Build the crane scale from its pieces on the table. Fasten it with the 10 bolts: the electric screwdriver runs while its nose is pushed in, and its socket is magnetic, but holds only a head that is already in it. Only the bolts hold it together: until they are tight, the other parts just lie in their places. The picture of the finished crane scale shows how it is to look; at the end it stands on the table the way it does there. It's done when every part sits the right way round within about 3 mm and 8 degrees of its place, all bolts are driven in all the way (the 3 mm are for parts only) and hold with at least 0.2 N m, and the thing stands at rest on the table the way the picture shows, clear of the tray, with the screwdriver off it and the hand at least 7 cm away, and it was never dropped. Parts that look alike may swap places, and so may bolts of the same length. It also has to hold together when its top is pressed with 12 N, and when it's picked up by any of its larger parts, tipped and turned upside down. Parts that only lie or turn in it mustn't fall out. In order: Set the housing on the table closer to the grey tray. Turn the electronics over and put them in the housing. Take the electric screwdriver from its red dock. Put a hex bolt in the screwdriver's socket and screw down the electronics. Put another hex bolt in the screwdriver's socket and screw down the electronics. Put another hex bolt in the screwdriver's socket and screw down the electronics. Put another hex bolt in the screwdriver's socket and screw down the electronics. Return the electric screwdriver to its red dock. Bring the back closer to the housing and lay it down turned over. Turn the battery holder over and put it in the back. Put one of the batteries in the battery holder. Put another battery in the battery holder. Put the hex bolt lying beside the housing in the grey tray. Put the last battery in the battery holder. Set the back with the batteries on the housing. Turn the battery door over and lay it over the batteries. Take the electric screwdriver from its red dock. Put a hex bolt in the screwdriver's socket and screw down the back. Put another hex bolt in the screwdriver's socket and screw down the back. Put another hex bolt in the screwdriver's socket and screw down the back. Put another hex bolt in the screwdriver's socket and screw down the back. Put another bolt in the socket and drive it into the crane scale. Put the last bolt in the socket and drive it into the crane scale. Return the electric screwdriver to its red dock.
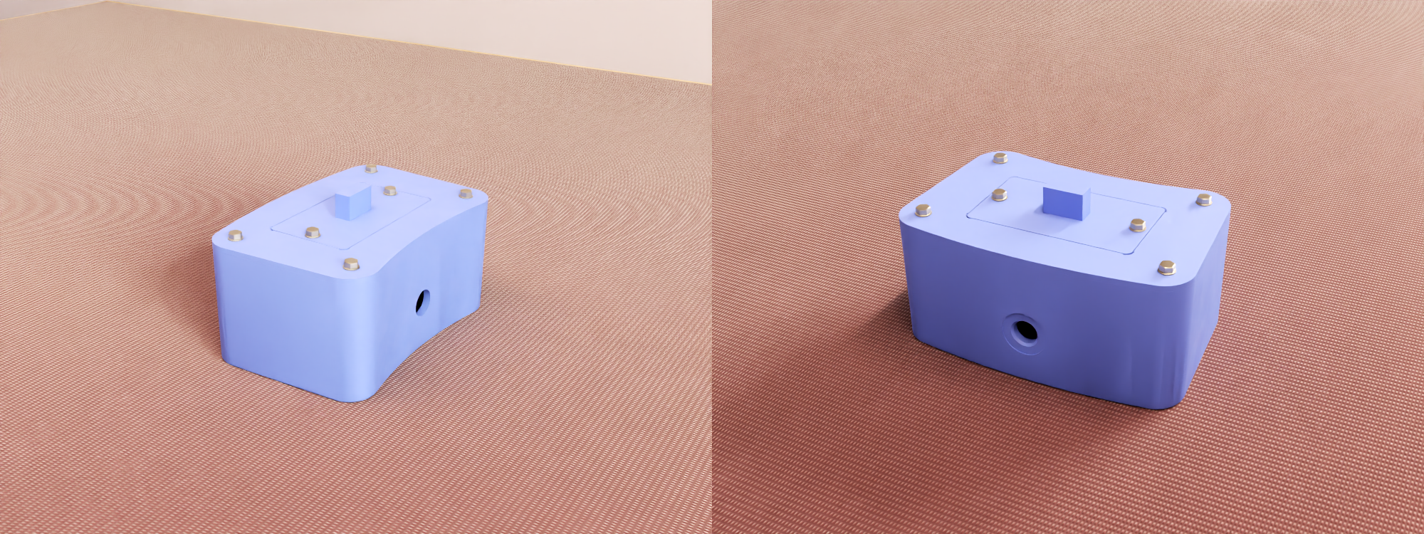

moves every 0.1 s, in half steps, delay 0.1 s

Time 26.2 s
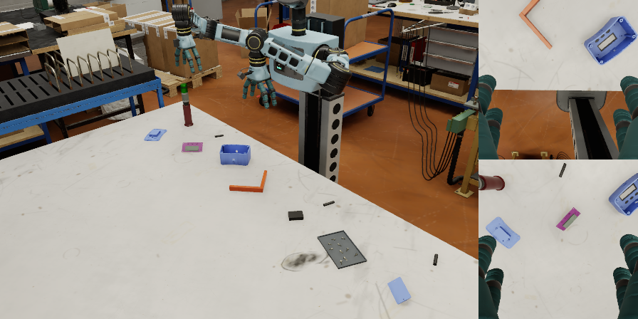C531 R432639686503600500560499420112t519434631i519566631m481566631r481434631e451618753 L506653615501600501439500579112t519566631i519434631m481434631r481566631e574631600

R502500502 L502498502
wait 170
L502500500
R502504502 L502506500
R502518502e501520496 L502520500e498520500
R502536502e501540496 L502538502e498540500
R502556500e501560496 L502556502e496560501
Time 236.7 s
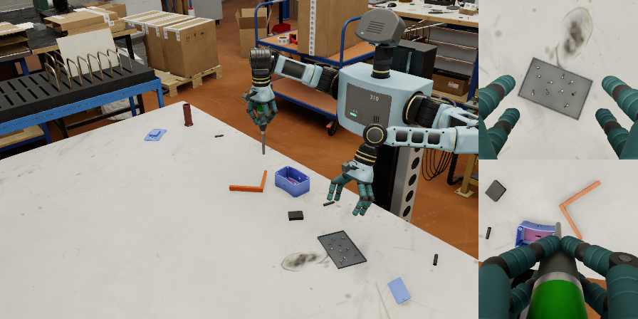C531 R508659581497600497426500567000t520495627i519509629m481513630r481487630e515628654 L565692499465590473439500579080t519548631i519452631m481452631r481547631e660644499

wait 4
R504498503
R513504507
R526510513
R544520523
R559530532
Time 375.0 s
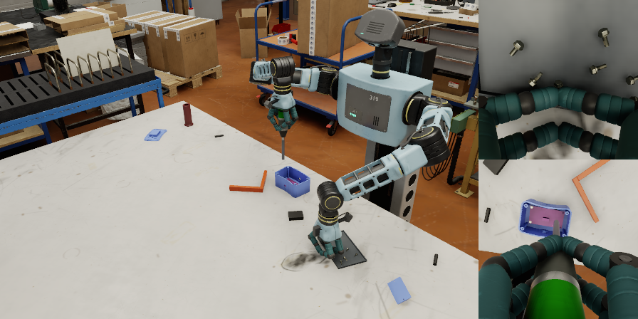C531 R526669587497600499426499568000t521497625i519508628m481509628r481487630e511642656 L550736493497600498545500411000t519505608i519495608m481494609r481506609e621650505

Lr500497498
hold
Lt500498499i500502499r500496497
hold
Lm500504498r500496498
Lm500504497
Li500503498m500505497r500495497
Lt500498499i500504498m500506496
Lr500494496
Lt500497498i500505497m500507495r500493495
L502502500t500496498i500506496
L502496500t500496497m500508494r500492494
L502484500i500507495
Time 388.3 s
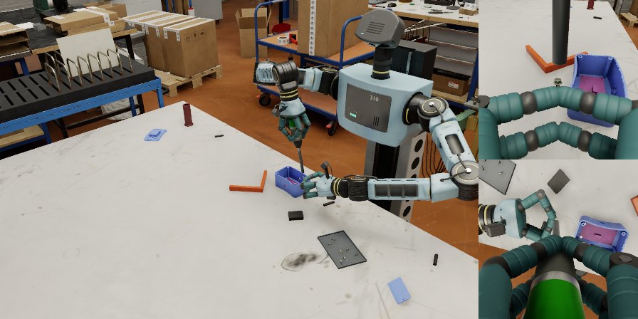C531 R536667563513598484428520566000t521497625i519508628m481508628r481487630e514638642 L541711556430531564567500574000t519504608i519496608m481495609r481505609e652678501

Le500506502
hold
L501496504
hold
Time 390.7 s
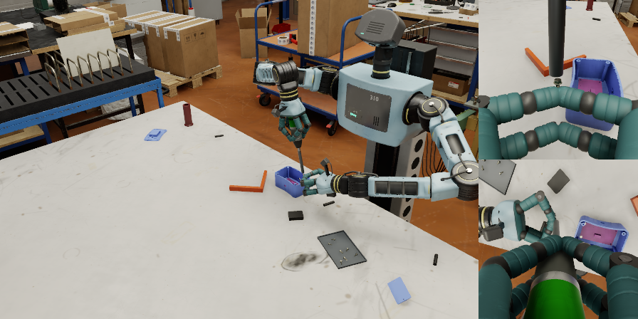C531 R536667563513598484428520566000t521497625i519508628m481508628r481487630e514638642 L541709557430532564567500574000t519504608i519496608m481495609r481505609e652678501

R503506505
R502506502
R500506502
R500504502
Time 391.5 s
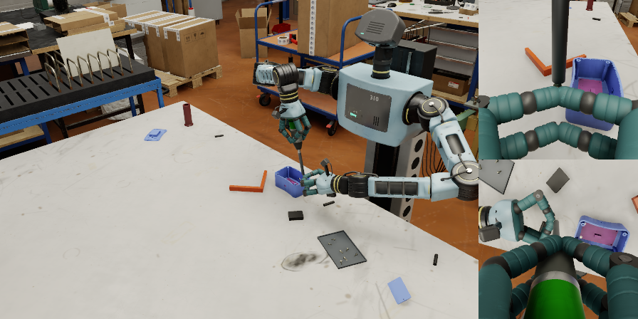C531 R536669563513598484428520566000t521497625i519508628m481508628r481487630e514639643 L541709557430532564567500574000t519504609i519496608m481495609r481505609e652679502

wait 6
R502498502498490502500
R502498500495466505500
R504498501490444510500
R504500503489428512500
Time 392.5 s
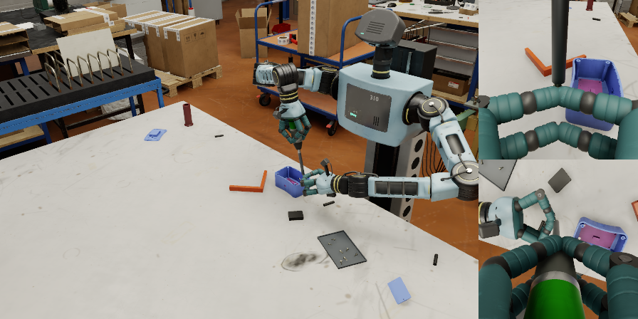C531 R536669563513598484422520559000t521497625i519508628m481508628r481487630e514639643 L541709557430532564567500574000t519504609i519496608m481495609r481505609e652679502

R503500505487422514500
R503500505487420514500
R501500504487420514500e500506500
R500498502487420514500 Li500507495m500509493r500491493
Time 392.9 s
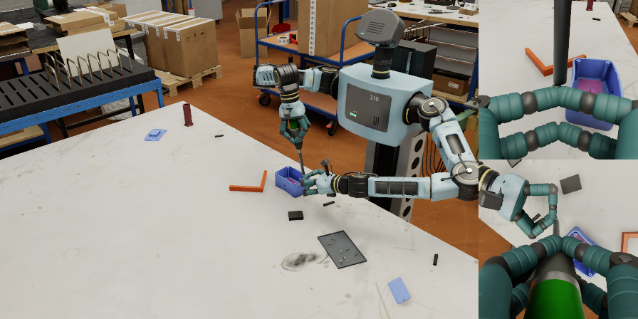C531 R536669564513598483403516519000t521497625i519508628m481508628r481487630e514641642 L541709557430532564567500574000t519504608i519496608m481495609r481505609e652679502

R498498502487420514500
R498498500487420514500
R500500500492442509500
R502500500500488502500
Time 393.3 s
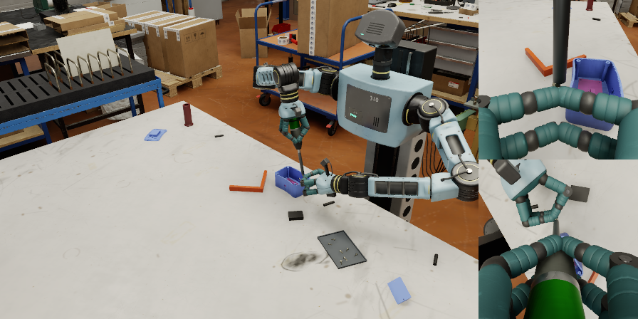C531 R535669564513597482404509475000t521497625i519508628m481508628r481487630e514642642 L541709557430532564567500574000t519504608i519496608m481495609r481505609e652679501

R504500503505534493500
R504500503510564490500
R503500505512576488500
R502498502512580488500
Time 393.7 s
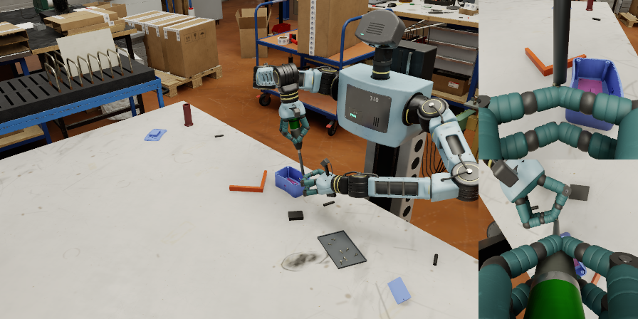C531 R535669564514597482401512490000t521497625i519508628m481508628r481487630e514642642 L541709557430532564567500574000t519504608i519496608m481495609r481505609e652679501

R502498502513580486500
R504500503513580486500
R504500503513580486500
R504498503512582488500e501486506
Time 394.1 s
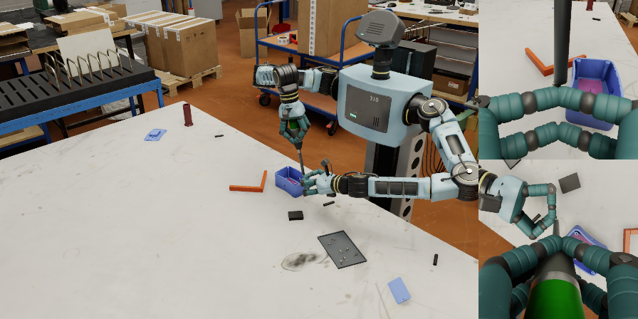C531 R536669564513598484406518529000t521497625i519508628m481508628r481487630e514641642 L541709557430532564567500574000t519504608i519496608m481495609r481505609e652679501

R502498502510570490500
R501498504505546493500
R502498502503522496500
hold
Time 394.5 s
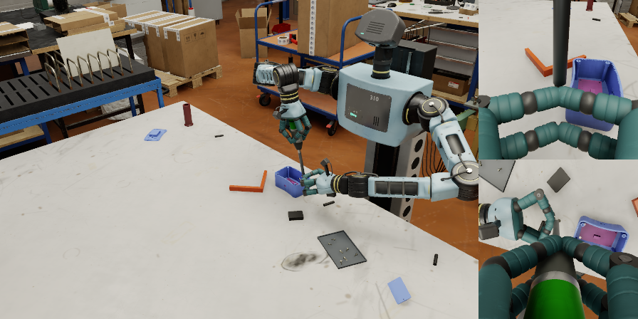C531 R536669564513598484427520565000t521497625i519508628m481508628r481487630e514639643 L541709557430531564567500574000t519504608i519496608m481495609r481505609e652679502

R502496502
L502500500
hold
hold
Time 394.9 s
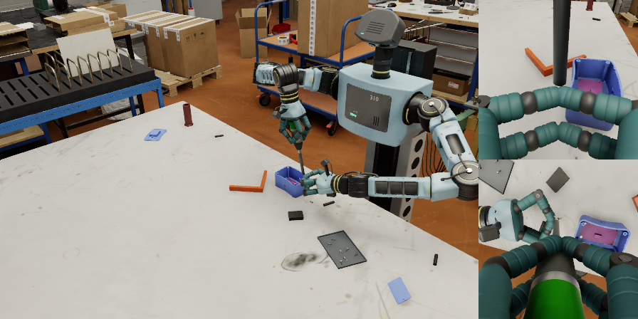C531 R536669563513598484428520566000t521497625i519508628m481508628r481487630e514639643 L541709556430532564567500574000t519504608i519496608m481495609r481505609e652678501

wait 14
R502496502
hold
hold
R502496502
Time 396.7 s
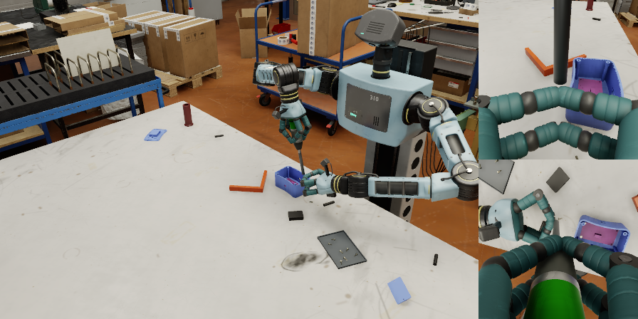C531 R536669564513598484428520566000t521497625i519508628m481508628r481487630e514639643 L541709556430532564567500574000t519504608i519496608m481495609r481505609e652679502

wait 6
R502498502
R502502502
hold
hold
R504498503
hold
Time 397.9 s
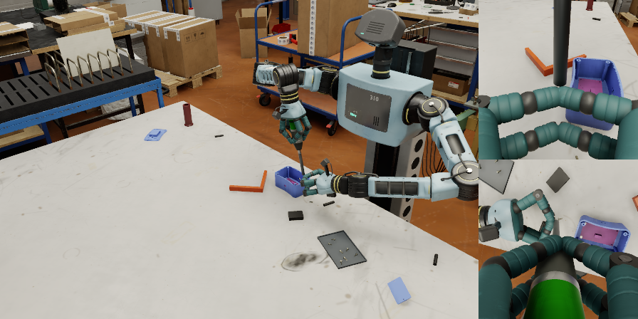C531 R536669563513598484428520566000t521497625i519508628m481508628r481487630e514639643 L541709556430532564567500574000t519504608i519496608m481495609r481505609e652679502

hold
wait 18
R500496502
R500494502
hold
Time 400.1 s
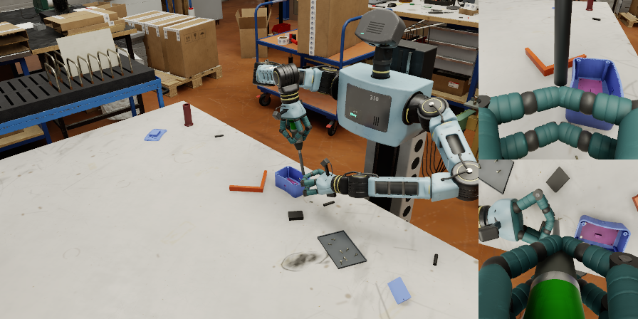C531 R536669563513598484428520566000t521497625i519508628m481508628r481487630e514639643 L541709556430532564567500574000t519504608i519496608m481495609r481505609e653679502

hold
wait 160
R498496508 L504498499498500498500
R494498521504500503500 L519496485492500490500
R486498540507500507500 L539492467482498478500
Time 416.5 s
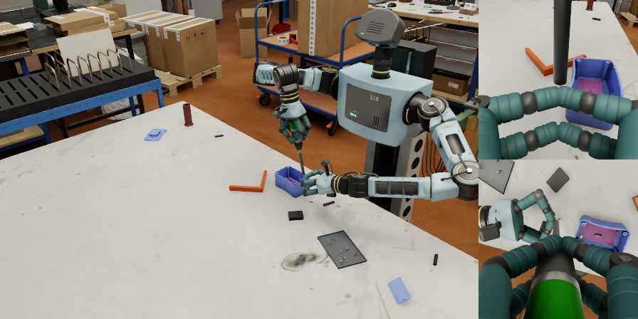C531 R536669564513598484428520566000t521497625i519508628m481508628r481487630e514639643 L541709556430532564567500574000t519504608i519496608m481495609r481505609e652678501

R476500563512500512500 L561490449469492461500
R470498582515500515500 L575488437458482443500t500496497i500506496m500508494r500492494
R466498593519500518500 L576492433446468422500t500499498i500502497m500504496r500495496
R467496596519500518500e497488556 L563498425441458413500t500504500i500497500m500498499r500501499
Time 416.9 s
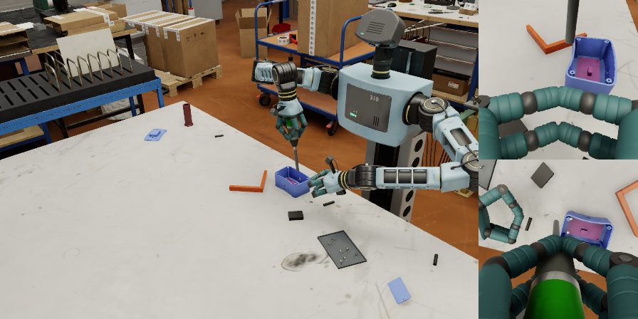C531 R533669571508599489427513567000t521497625i519508628m481508628r481487630e513638648 L549708550435552556565499576000t519504608i519496608m481495609r481505609e657666499

R470496584517500516500e502480553 L546512409445456418500t500506501i500494501m500495500r500505500
R477496565514500511500e504476544 L531524394453462430500
R486496540 L519534383463472440500i500496501
L511538378472478446500
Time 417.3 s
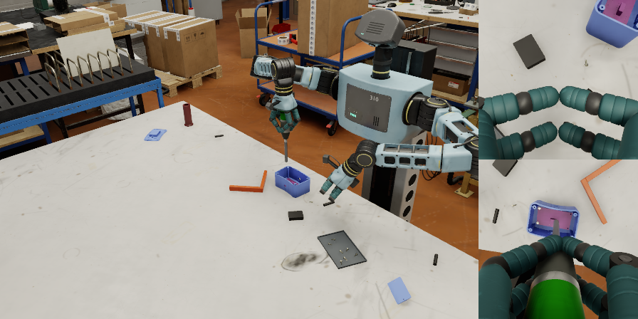C531 R528669585499600498427501568000t521497625i519508628m481508628r481487630e513636657 L558711536458587525547497588001t519509609i519492609m481491609r481509609e654655498

L508544377477482451500t500501500
L506548377479482453500
R502496502 L505550381481484453500e425496508
L505552391482484458500
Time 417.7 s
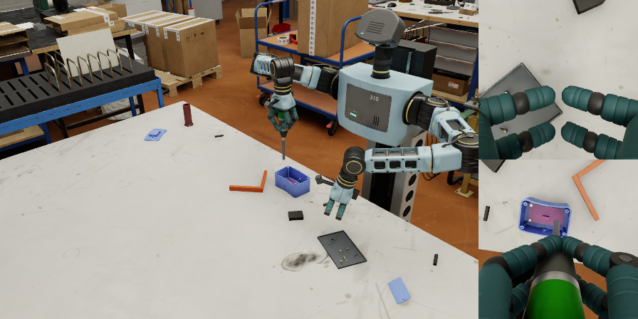C531 R527669588498600500427498568000t521497625i519508628m481508628r481487630e513635659 L560718516482598509536498593004t519510609i519490609m481490609r481510609e645653498

L504550415484488466500
L503548444488492477500
L501546472
L500542488
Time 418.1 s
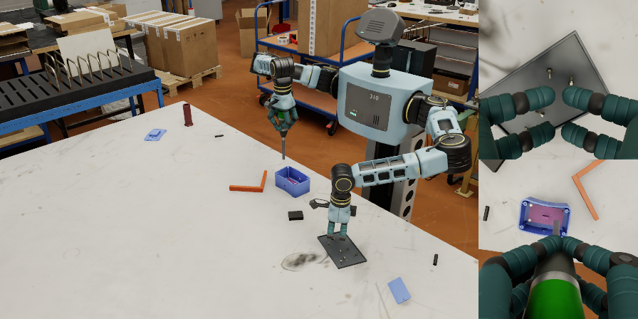C531 R527669588498600500427498568000t521497625i519508628m481508628r481487630e513634659 L561726500502600500529499596005t519511609i519490609m481490609r481510609e635653499

L501528496
hold
L502504502
hold
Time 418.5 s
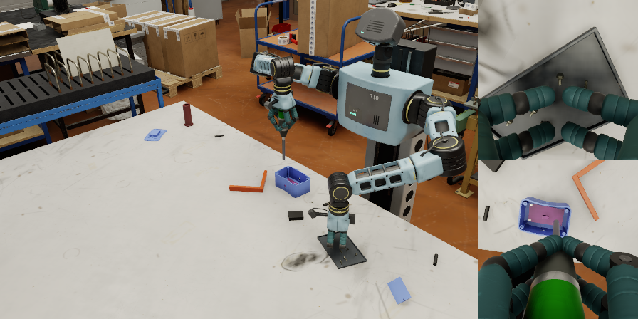C531 R527669588498600500427498568000t521497625i519508628m481508628r481487630e513634659 L561732499505600499528500596005t519511609i519490609m481490609r481510609e633655500

hold
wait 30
L502502502
L500506502
L500508502
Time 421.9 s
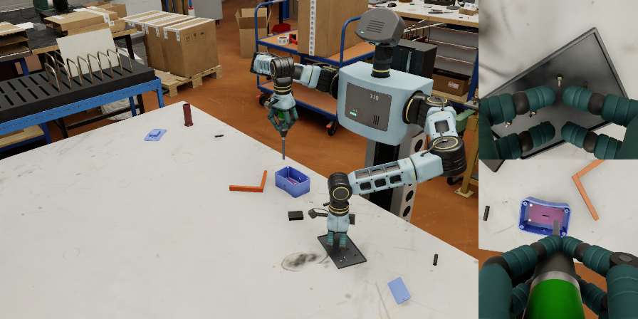C531 R527669588498600500427498568000t521497625i519508628m481508628r481487630e513634659 L561732499504600499528500596005t519511609i519490609m481490609r481510609e633655500

L500510502
L500512502
L500512502
L500512500
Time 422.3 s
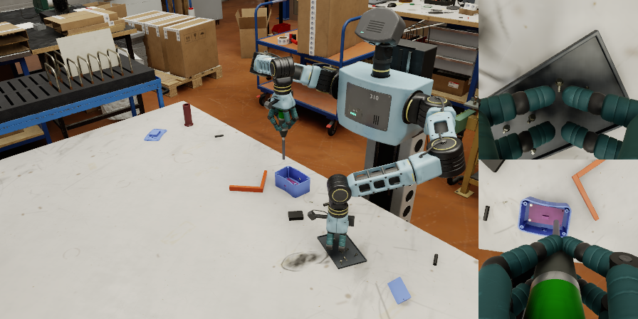C531 R527669588498600500427498568000t521497625i519508628m481508628r481487630e513634659 L560734499505600499528500596005t519511609i519490609m481490609r481510609e632656500

L500510500
L500508500
hold
hold
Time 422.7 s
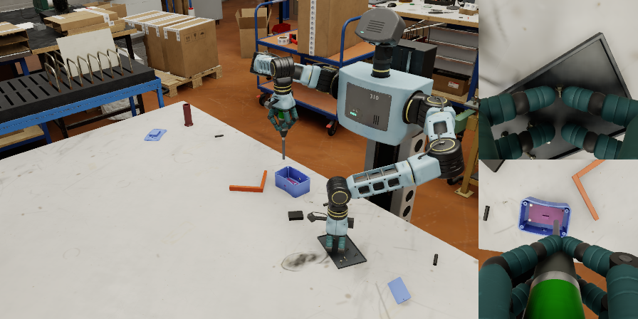C531 R527669588498600500427498568000t521497625i519508628m481508628r481487630e513634659 L560736499504600499528500596004t519510609i519490609m481490609r481510609e632657500

hold
Li500499501
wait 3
Lt500501501
hold
Lt500496501i500504501m500505500r500495500
